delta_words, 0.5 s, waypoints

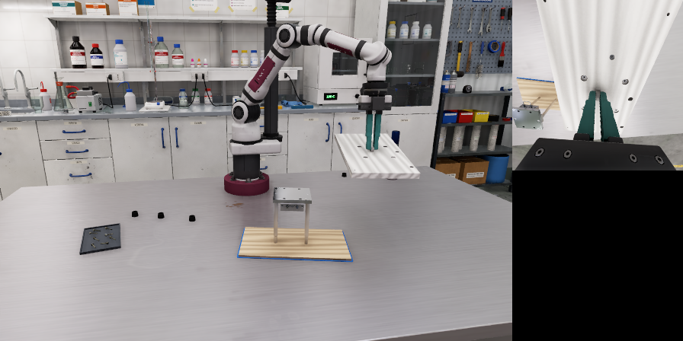R 326 219 991, 0 100 -9, 100 0 -5, 8. Camera 449, 0 28 96, 100 1 0

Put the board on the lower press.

R left 83 up 2 near 53 tipnear 1 cw 33 tipleft 3 close 8
